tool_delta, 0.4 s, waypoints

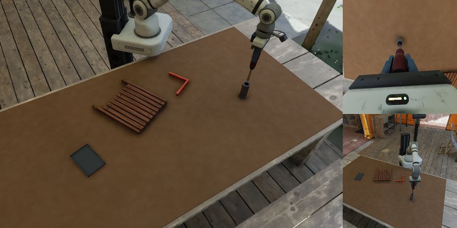R 406 809 991, 0 100 0, -54 0 -84, 34. Base. Camera 1849, 0 78 62, 100 -1 0

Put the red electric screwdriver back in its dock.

R499500557500500500466 B500500500
